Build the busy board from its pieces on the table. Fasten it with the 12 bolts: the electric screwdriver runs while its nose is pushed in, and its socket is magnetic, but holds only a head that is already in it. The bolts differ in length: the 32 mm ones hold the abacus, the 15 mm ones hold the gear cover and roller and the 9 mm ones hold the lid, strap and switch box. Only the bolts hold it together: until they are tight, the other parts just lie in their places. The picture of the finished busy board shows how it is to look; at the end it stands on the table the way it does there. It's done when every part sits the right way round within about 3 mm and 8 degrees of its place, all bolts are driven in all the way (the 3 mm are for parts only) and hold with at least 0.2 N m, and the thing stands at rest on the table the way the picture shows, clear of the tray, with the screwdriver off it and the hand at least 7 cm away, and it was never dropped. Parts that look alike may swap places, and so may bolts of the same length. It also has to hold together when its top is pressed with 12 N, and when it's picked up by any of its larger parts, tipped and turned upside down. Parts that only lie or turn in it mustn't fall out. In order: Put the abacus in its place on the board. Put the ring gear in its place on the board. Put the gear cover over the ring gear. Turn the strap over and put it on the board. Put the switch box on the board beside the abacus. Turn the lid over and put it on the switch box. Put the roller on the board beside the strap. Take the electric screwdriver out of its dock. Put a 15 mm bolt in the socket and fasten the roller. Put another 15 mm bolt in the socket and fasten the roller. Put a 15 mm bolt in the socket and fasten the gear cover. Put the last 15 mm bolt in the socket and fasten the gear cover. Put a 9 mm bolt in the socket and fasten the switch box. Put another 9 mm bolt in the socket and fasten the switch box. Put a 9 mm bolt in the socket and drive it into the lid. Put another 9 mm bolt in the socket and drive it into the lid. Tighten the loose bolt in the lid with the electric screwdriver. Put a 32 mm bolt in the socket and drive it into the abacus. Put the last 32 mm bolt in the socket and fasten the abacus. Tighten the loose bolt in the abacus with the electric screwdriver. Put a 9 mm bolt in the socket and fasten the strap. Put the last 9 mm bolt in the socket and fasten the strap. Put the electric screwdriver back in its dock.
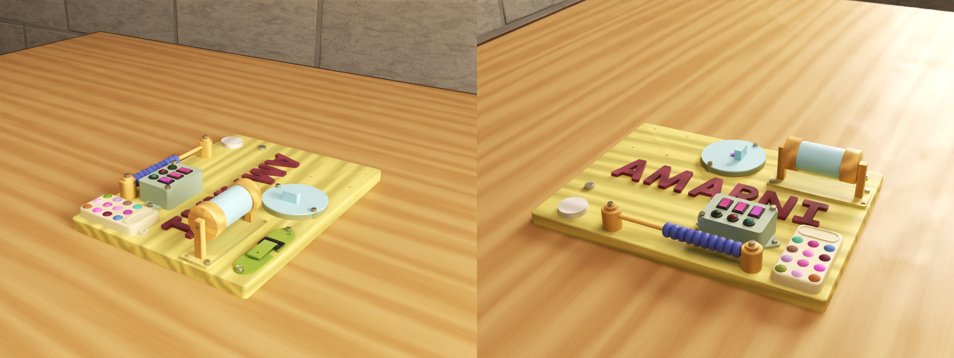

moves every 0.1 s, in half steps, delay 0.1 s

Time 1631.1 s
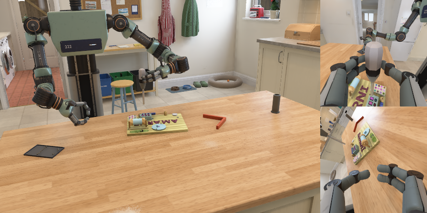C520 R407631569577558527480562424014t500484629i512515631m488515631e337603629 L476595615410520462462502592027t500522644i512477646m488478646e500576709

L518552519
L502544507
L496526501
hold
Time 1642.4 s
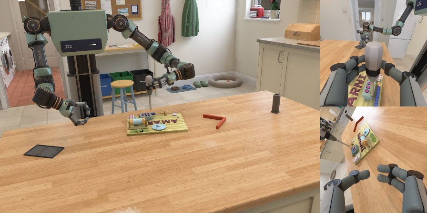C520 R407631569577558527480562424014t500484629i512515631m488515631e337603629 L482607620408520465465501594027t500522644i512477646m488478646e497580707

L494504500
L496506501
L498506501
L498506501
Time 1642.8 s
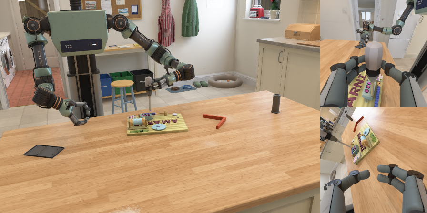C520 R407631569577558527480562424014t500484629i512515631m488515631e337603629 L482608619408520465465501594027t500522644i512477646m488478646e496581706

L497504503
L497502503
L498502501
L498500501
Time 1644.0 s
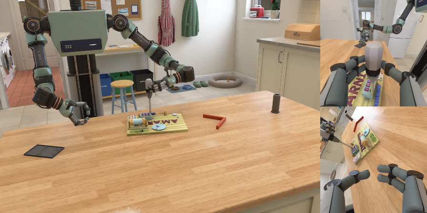C520 R407631569577558527480562424014t500484629i512515631m488515631e337603629 L482611619408520465465501594027t500522644i512477646m488478646e495582705

hold
hold
hold
hold
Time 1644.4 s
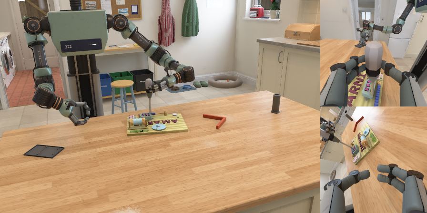C520 R407631569577558527480562424014t500484629i512515631m488515631e337603629 L482611619408520465465501594027t500522644i512477646m488478646e495582705

hold
hold
hold
hold
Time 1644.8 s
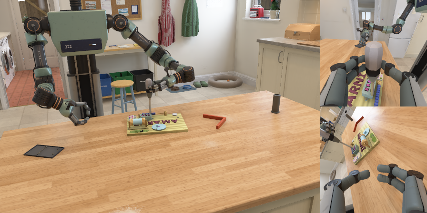C520 R407631569577558527480562424014t500484629i512515631m488515631e337603629 L482611619408520465465501594027t500522644i512477646m488478646e495582705

hold
hold
hold
hold
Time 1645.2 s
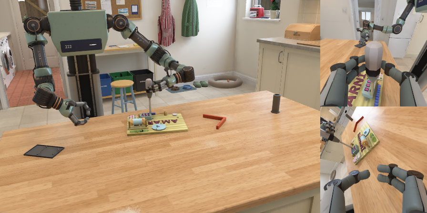C520 R407631569577558527480562424014t500484629i512515631m488515631e337603629 L482611619408520465465501594027t500522644i512477646m488478646e495582705

hold
hold
hold
hold
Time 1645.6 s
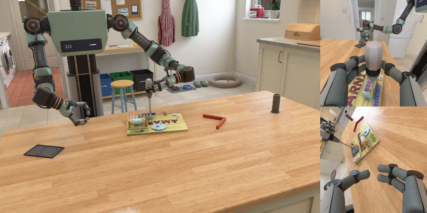C520 R407631569577558527480562424014t500484629i512515631m488515631e337603629 L482611619408520465465501594027t500522644i512477646m488478646e495582705

hold
hold
hold
hold
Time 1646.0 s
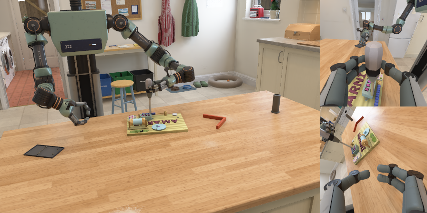C520 R407631569577558527480562424014t500484629i512515631m488515631e337603629 L482611619408520465465501594027t500522644i512477646m488478646e495582705

hold
hold
hold
hold
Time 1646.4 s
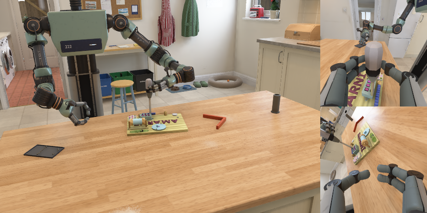C520 R407631569577558527480562424014t500484629i512515631m488515631e337603629 L482611619408520465465501594027t500522644i512477646m488478646e495582705

hold
hold
hold
L498500501
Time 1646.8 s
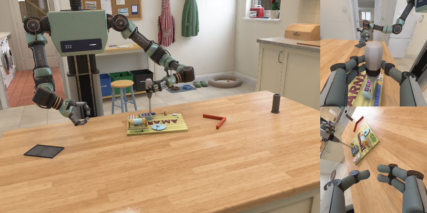C520 R407631569577558527480562424014t500484629i512515631m488515631e337603629 L482611619408520465465501594027t500522644i512477646m488478646e495582705

L498502501
L498506501
hold
hold
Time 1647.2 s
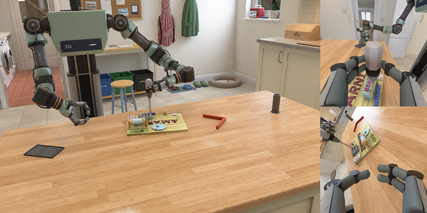C520 R407631569577558527480562424014t500484629i512515631m488515631e337603629 L482611619408520465465502594027t500522644i512477646m488478646e495583705

L499504502
hold
hold
L498504501
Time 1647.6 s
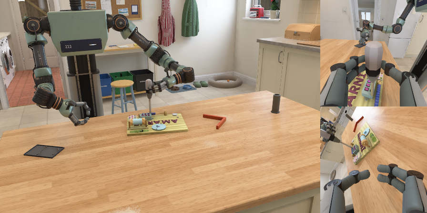C520 R407631569577558527480562424014t500484629i512515631m488515631e337603629 L482612619408520465465502594027t500522644i512477646m488478646e494583705

hold
hold
L499504502
hold
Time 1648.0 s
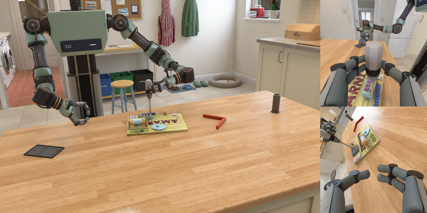C520 R407631569577558527480562424014t500484629i512515631m488515631e337603629 L482612619408520465465502594027t500522644i512477646m488478646e494583704

hold
hold
L499504502
hold
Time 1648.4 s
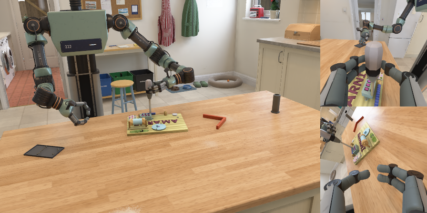C520 R407631569577558527480562424014t500484629i512515631m488515631e337603629 L482612619408520465465502594027t500522644i512477646m488478646e494583704

L498504501
L498504501
hold
L499506502
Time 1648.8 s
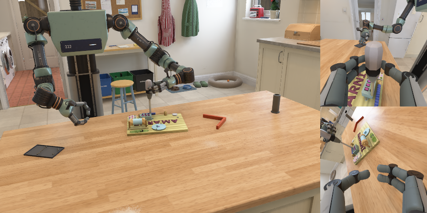C520 R407631569577558527480562424014t500484629i512515631m488515631e337603629 L482613619408520465465502594027t500522644i512477646m488478646e494583704

hold
hold
hold
Li500526490
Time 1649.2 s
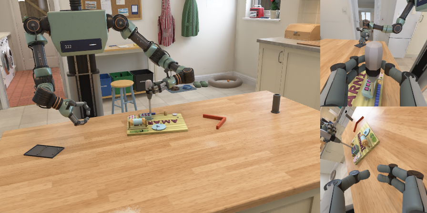C520 R407631569577558527480562424014t500484629i512515631m488515631e337603629 L482613619408520465465502594027t500522644i512477646m488478646e494584704

Li500524491m500523491
hold
Lt500468484i500525490
L498506501m500525490
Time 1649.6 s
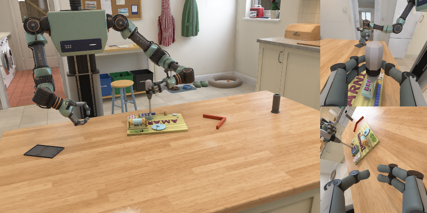C520 R407631569577558527480562424014t500484629i512515631m488515631e337603629 L482613619408520465465502594027t500522644i512478646m488478646e494583704

hold
L499504502
hold
hold
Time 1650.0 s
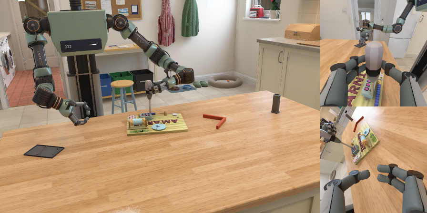C520 R407631569577558527480562424014t500484629i512515631m488515631e337603629 L482613619408520465465502594027t500522644i512478646m488478646e494584704

L499506502
hold
hold
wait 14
L498502501501496498500
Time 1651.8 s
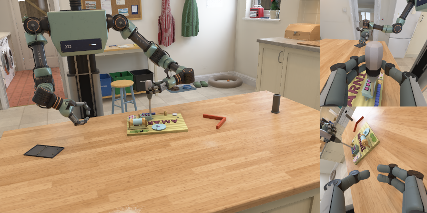C520 R407631569577558527480562424014t500484629i512515631m488515631e337603629 L482613619408520465465502594027t500522644i512478646m488478646e494584704

L497498503501492498500
L499494504501490498500m500525491
L499494504500490500500
L499496504500490500500
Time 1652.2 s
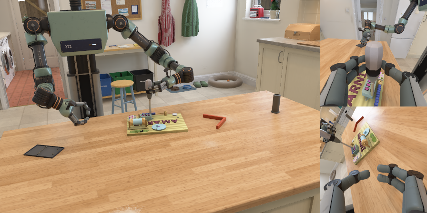C520 R407631569577558527480562424014t500484629i512515631m488515631e337603629 L482612619410520461461502592027t500522644i512478646m488478646e495582708

L498496501500492500500m500525490
L498496501500498500500
L498496501500504500500
L498494499500506500500
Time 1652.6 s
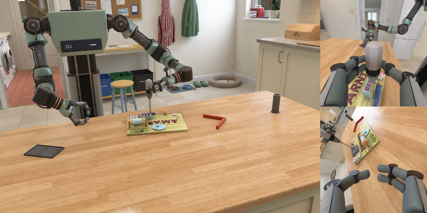C520 R407631569577558527480562424014t500484629i512515631m488515631e337603629 L482612620412520457457501590027t500522644i512477646m488478646e496580711

L498494499500508500500
L496494501500502500500
L495494503498496499500
L497492505498492499500
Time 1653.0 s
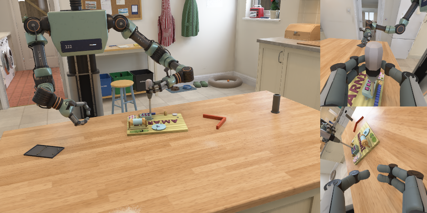C520 R408631569577558527480562424014t500484629i512515631m488515631e337603629 L482612619410520461460501592027t500522644i512477646m488478646e495581709

L497492503500492500500
L498496501500498500500
L498498499500504500500
L498496499500508500500
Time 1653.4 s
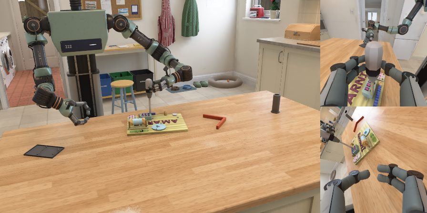C520 R407631569577558527480562424014t500484629i512515631m488515631e337603629 L482611620412520457456501590027t500522644i512477646m488478646e496579711

L498496501500508500500
L498496501500502500500
L497494503501496498500
L497492503501492498500
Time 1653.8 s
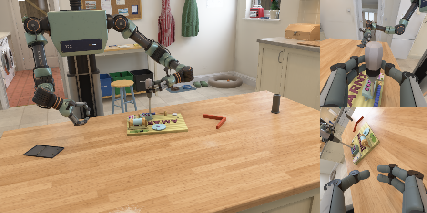C520 R407631569577558527480562424014t500484629i512515631m488515631e337603629 L482611619410520460460501592027t500522644i512477646m488478646e495581709

L497494503500492500500
L498494501498498499500
L498492501498504499500
L498494499500504500500
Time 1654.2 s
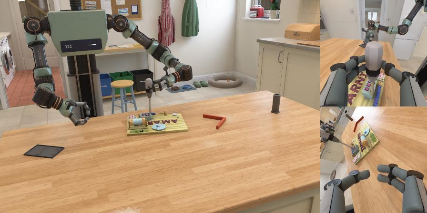C520 R407631569577558527480562424014t500484629i512515631m488515631e337603629 L482611620412521457456502590027t500522644i512477646m488478646e497579712

hold
hold
hold
hold
hold
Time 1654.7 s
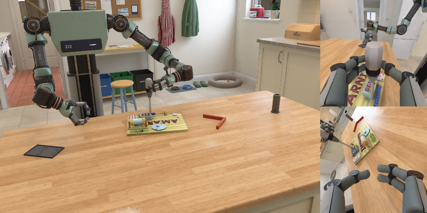C520 R407631569577558527480562424014t500484629i512515631m488515631e337603629 L482610619411520458458501591027t500522644i512477646m488478646e496579711

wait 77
Lm500526489
hold
hold
hold
hold
hold
hold
hold
hold
hold
Lt500469485
hold
hold
hold
hold
hold
hold
hold
hold
hold
hold
hold
hold
hold
hold
hold
hold
hold
hold
hold
hold
hold
hold
hold
hold
hold
hold
hold
hold
hold
hold
R494498498498498501500 L497490503
R484502491494494507500 L495474503
R469508483489488511500i500499500 L494454500
R451512473483480518500 L489430495499500502500
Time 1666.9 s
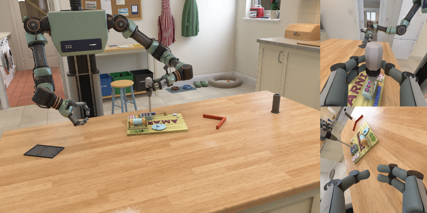C520 R406631568575560528480560423014t500484629i512515631m488515631e336603628 L482608620411520458458501591027t500522644i512477646m488478646e497578712

R439514463476474527500t500501500m500499500 L479420486498498506500
R434518460473472530500 L455440467496494515500
R430518459471470532500 L433462449493490525500
R426518460470468533500 L425476441493486527500
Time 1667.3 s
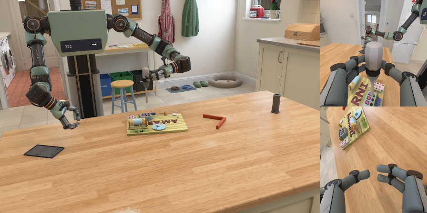C520 R394635561558576528486543411013t500485629i512514631m488514631e335599620 L477594615411515456456500590027t500522644i512477646m488478646e501572714

R424518459470468533500 L425482439495486528500
R425520461470468533500i500499500 L423484440495486528500
R429520462470470533500m500499500 L420484441493486527500
R431520463469470531500t500502499i500498499m500498499 L423480440493486527500
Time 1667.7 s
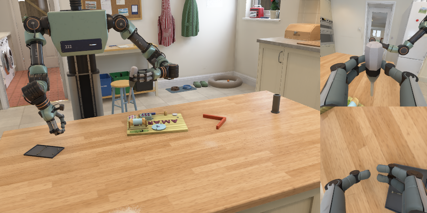C520 R378640551531593520501521402012t500485629i512514631m488514631e335597616 L460590602415495448448494585027t500522644i512477646m488478646e487589708

R431518463469470531500t500504498i500497498m500496498 L423480440493488527500
R433518465473472530500t500501500i500499500m500499500 L425482441493488525500
R442518470476474527500t500499501 L432484445496488524500
R456514478480480520500t500499501 L449488457497490518500
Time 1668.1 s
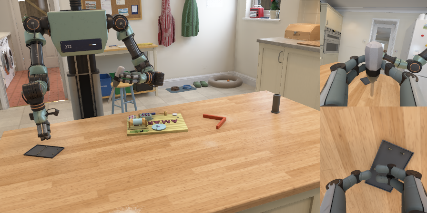C520 R363644543506600503520502402007t500487628i512512629m488511630e335598617 L444586588423475441442487581027t500522644i512477646m488478646e467602698

R473508486486488513500 L468492473497494510500
R487502494494494509500 L486494490499498504500
L496496499
hold
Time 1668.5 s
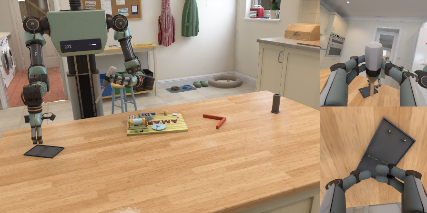C520 R356647539495600493531495405009t500486629i512512630m488512630e334599619 L437584581429467438440483578027t500522644i512477646m488478646e455606692

hold
hold
hold
hold
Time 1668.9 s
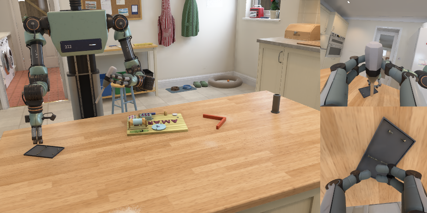C520 R357647539494600493531495405009t500486629i512512630m488512630e334599619 L437584581429467438440482578027t500522644i512477646m488478646e455606692

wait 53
R501500504t500501500i500499500
R504510507500494500500
R510520509498488499500i500499500
R511526511498484499500t500502499i500498499m500498499
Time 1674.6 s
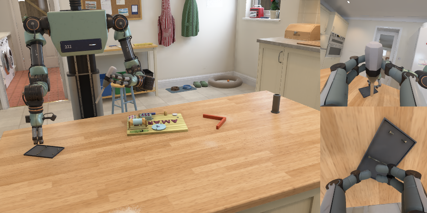C520 R357648539494600493533495406008t500487629i512512630m488512630e335599619 L437584581429467438440482578027t500522644i512477646m488478646e455606692

R511528513500486500500t500505497i500497498m500496498
R506522508501492498500t500506497i500496498m500495498
R503516503t500504498
Rt500497503i500501502m500502502
